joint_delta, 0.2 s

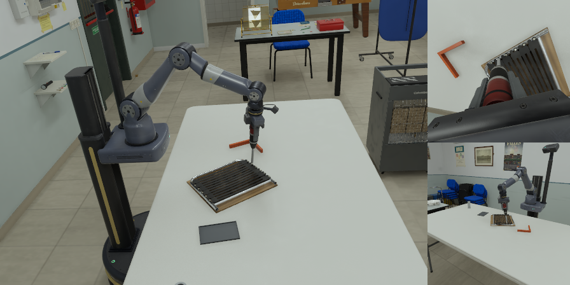R joints 13 54 57 8 76 145, 608 -92 191, -9 15 -98, 33 -93 -18, 37. Torso joints 531. Base. Camera 640 -1583 986, -12 87 -48, 99 9 -10

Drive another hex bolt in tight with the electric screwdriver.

R500500501500498500463 B500500500
